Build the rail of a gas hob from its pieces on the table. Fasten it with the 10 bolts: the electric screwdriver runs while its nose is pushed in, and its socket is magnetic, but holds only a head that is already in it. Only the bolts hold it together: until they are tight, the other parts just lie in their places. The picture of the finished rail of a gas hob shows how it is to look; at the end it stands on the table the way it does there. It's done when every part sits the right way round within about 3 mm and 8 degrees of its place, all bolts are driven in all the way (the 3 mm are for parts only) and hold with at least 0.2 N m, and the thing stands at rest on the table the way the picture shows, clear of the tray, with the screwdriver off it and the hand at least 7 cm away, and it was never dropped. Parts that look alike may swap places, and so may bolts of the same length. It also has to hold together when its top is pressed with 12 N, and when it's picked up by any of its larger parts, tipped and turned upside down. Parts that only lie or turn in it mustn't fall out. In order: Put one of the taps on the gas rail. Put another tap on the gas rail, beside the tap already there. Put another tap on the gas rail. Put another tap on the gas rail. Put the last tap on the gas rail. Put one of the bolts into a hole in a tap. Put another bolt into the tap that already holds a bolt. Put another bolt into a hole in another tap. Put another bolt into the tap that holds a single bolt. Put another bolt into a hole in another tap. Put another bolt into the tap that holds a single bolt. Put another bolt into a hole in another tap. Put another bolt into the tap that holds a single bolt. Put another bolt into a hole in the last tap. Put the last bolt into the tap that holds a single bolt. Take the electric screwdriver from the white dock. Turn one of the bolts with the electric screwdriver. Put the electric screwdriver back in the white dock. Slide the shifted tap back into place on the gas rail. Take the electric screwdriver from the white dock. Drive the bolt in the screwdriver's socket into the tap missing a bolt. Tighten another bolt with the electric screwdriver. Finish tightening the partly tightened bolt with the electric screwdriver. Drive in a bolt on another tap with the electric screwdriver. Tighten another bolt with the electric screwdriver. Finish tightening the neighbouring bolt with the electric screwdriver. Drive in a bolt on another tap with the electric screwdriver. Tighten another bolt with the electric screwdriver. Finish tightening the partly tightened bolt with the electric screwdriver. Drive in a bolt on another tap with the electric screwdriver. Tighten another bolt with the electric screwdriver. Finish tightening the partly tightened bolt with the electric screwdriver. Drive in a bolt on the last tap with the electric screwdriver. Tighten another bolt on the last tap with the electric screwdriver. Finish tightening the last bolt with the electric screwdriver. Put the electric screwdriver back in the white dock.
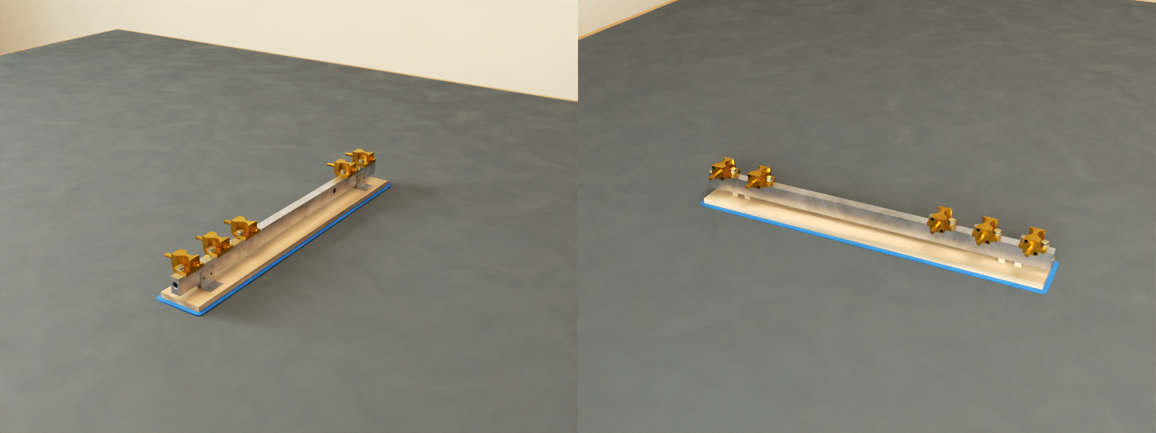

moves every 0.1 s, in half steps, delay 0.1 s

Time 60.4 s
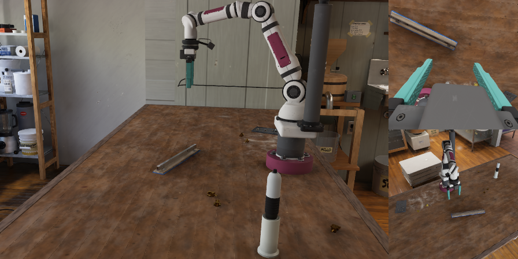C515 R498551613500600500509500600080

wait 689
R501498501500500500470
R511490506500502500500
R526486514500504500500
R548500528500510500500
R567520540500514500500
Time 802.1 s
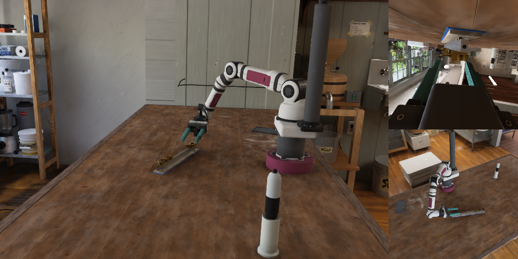C515 R499606601473524407596499472048

hold
hold
hold
hold
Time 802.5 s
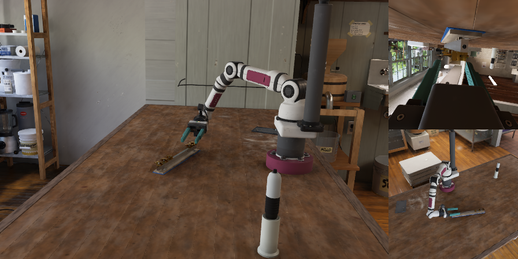C515 R499606601473524407596499472048

hold
hold
hold
hold
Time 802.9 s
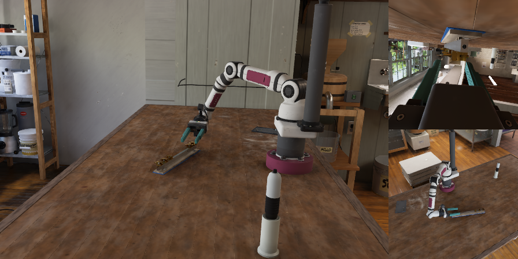C515 R499606601473524407596499472048

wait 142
R501498501500500500468
R509490508501500499500
R520480520504502499500
R540476539511504497500
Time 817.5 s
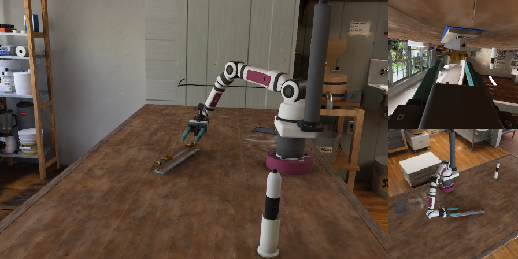C515 R500605601473525407596499471044

R560478556518508496500
R573486568524510493500
R579492571527510490500
R581498574528508488500
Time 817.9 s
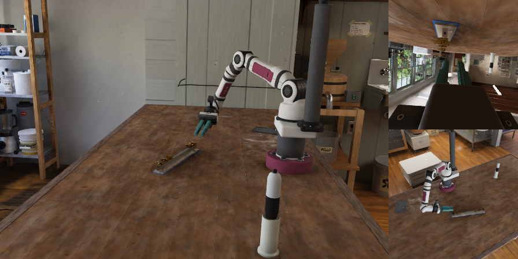C515 R511601612468536413594500465016

R580502575528508488500
R577506578528510486500
R579508580530510484500
R580508581530510484500
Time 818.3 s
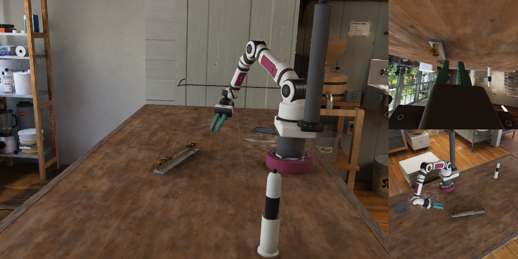C515 R528601627465555424591500458016

R579506583530512484500
R579508583530512484500
R583510581530510484500
R582510580528510483500
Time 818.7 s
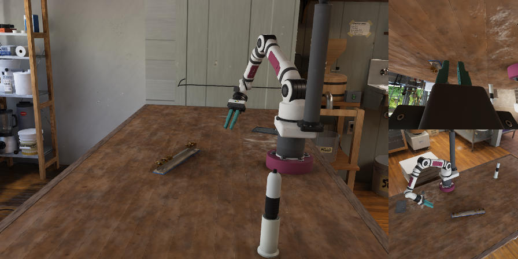C515 R545602644466573441586500450016

R582510580528512480500
R584510580528512480500
R587508580528512480500
R584508580528512480500
